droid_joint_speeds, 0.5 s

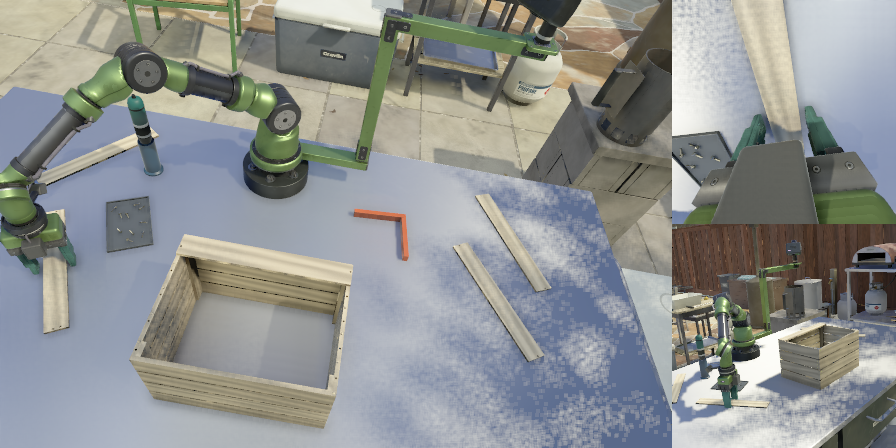R joints 55 55 16 69 -33 68 -85, 377 -390 14, 0 0 -100, 49 -87 0, 58. Camera 820 168 840, -64 1 -77, -13 98 12

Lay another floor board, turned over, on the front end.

[0.00, -0.01, 0.00, 0.00, 0.00, 0.02, -0.01, 0.67]
